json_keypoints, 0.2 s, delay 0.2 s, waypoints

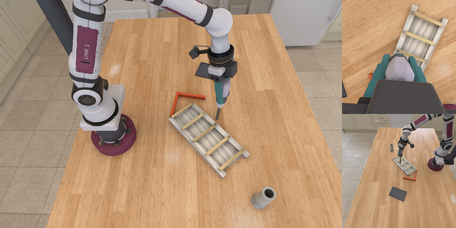R 406 38 964, 18 -11 -98, -56 -83 -1, 33. Camera 282 -392 1489, -7 57 -82, 100 3 -6
{"arm": {"points": [384.2, 51.7, 1081.7, 420.4, 60.3, 964.6, 390.6, 16.3, 964.2]}}

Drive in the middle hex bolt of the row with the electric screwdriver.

{"arm": {"points": [384.9, 51.4, 1079.8, 418.4, 55.5, 962.6, 394.2, 20.0, 962.4]}}
